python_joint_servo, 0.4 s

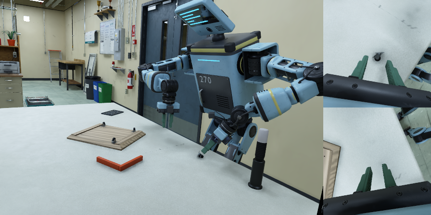R joints 96 15 -96 102 -107 84 -161, 397 -5 76, -1 0 -100, -94 34 1, 26. L joints 94 78 -112 123 64 -25 -11, 381 283 45, 32 -46 -82, -88 -48 -7, 45. Torso joints 446. Base. Camera 1091 976 419, -54 -82 -20, -84 54 6
right.servo_j([1.675, 0.259, -1.680, 1.785, -1.863, 1.461, -2.809])
right.gripper.move(0.026)
left.servo_j([1.635, 1.364, -1.952, 2.153, 1.115, -0.442, -0.186])
left.gripper.move(0.045)
torso.move(0.446)
base.move(0.000, 0.000, 0.000)

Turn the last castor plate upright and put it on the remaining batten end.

left.servo_j([1.616, 1.345, -1.950, 2.135, 1.087, -0.421, -0.164])
left.gripper.move(0.036)
